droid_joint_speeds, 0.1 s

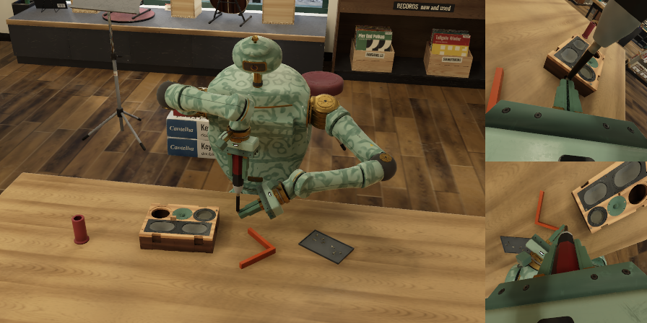R joints 136 5 -98 69 -102 117 37, 561 2 251, 0 -1 -100, -22 -98 0, 31. L joints 87 46 -81 114 -104 32 -3, 554 14 98, 29 -85 -45, -88 -42 23, 2. Torso joints 161. Base. Camera 1923 235 1089, -85 -14 -50, -16 99 1

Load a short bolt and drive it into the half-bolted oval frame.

[-0.02, -0.01, 0.01, 0.03, -0.01, -0.02, 0.04, 0.77, -0.14, -0.02, 0.15, -0.14, 0.58, 0.07, -0.29, 0.97, 0.000, 0.000, 0.000, 0.00]
